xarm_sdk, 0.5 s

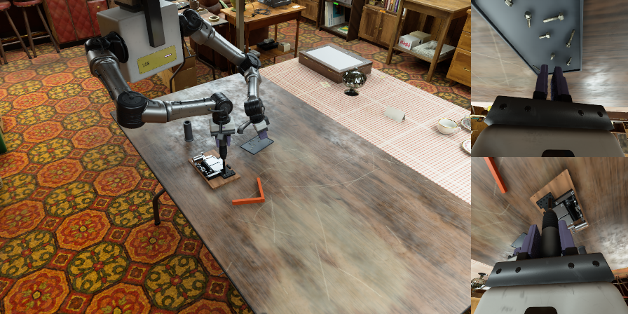R 532 -56 205, 0 0 -100, -62 -78 0, 32. L 476 274 38, 16 25 -96, -85 53 0, 10. Base. Camera 1413 -909 1083, -54 57 -62, 74 68 -2
right.set_servo_cartesian([532.5, -56.2, 204.5, -179.9, -0.2, -38.3])
right.set_gripper_position(291)
left.set_servo_cartesian([475.8, 274.1, 38.3, -179.8, 17.0, -121.8])
left.set_gripper_position(87)
base.move(0.0, 0.0, 0.0)

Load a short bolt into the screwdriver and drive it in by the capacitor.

right.set_servo_cartesian([530.2, -55.4, 205.6, -179.9, -0.1, -38.4])
right.set_gripper_position(0)
left.set_servo_cartesian([476.0, 273.9, 38.4, -179.8, 17.0, -121.8])
left.set_gripper_position(89)
base.move(-0.1, 0.0, 0.0)
